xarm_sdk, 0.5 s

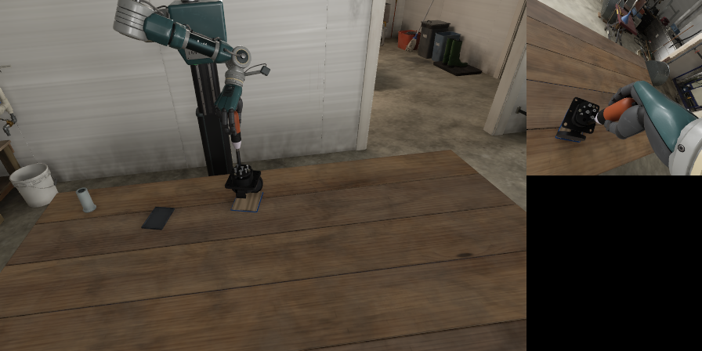R 462 109 301, 0 0 -100, 88 -48 0, 26, tips 15 26 124, 24 68 125, 7 68 125, -10 41 57, -22 41 52. Base. Camera 1442 115 761, -83 6 -56, 12 99 -6
arm.set_servo_cartesian([461.7, 109.2, 301.2, 180.0, -0.1, 61.4])
arm.set_gripper_position(232)
arm.move_thumb(15.2, 26.4, 124.2)
arm.move_index(23.7, 67.6, 125.2)
arm.move_middle(6.7, 67.7, 125.1)
arm.move_ring(-9.7, 41.4, 56.6)
arm.move_little(-21.5, 41.4, 51.5)
base.move(0.0, 0.0, 0.0)

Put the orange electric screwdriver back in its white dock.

arm.set_servo_cartesian([461.8, 108.4, 297.5, 180.0, -0.1, 61.3])
arm.set_gripper_position(104)
arm.move_thumb(17.6, 56.6, 113.0)
arm.move_index(21.5, 52.0, 120.3)
arm.move_middle(5.9, 53.6, 120.0)
arm.move_ring(-9.8, 43.7, 55.3)
arm.move_little(-21.3, 41.8, 51.1)
base.move(0.1, 0.1, 0.0)
